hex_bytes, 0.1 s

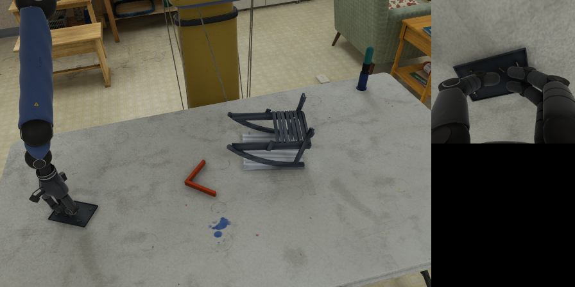R -604 1022 833, 0 100 -1, -83 0 56, 12, tips 0 -17 158, 15 17 159, -15 18 159. Base. Camera 1038, -5 66 75, 100 7 0

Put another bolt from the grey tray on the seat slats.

8067F6825800800800FBF800800800800800800800800800800800800
